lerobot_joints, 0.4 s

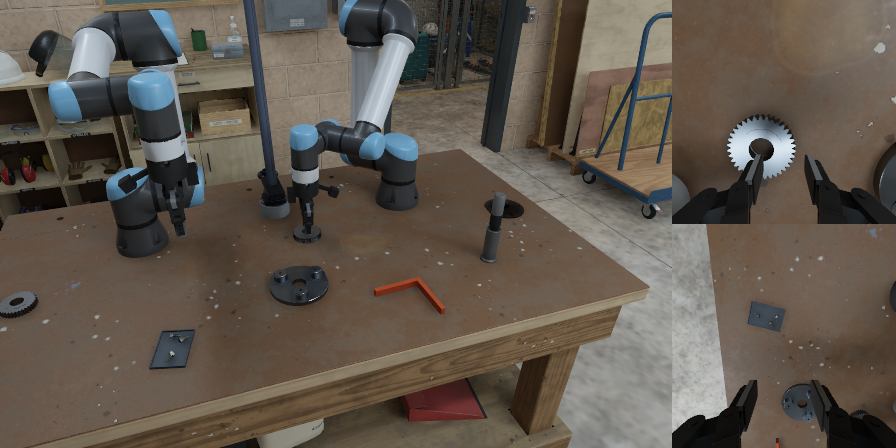R joints 1 -9 105 96 90 91, 483 -279 300, 0 1 -100, -100 1 0, 56. L joints 47 -1 137 137 90 -50, 208 60 64, 0 -1 -100, 99 -13 0, 44. Camera 1419 -227 825, -81 25 -52, 30 95 -1
{"right_j1.pos": 0.7, "right_j2.pos": -8.7, "right_j3.pos": 105.1, "right_j4.pos": 96.2, "right_j5.pos": 89.7, "right_j6.pos": 91.1, "right_grip.pos": 66, "left_j1.pos": 47.4, "left_j2.pos": -1.0, "left_j3.pos": 137.4, "left_j4.pos": 136.6, "left_j5.pos": 89.8, "left_j6.pos": -50.2, "left_grip.pos": 52}

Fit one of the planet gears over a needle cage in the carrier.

{"right_j1.pos": 0.7, "right_j2.pos": -8.7, "right_j3.pos": 105.1, "right_j4.pos": 96.2, "right_j5.pos": 89.7, "right_j6.pos": 91.1, "right_grip.pos": 66, "left_j1.pos": 47.6, "left_j2.pos": 0.4, "left_j3.pos": 137.8, "left_j4.pos": 138.0, "left_j5.pos": 90.1, "left_j6.pos": -50.5, "left_grip.pos": 52}
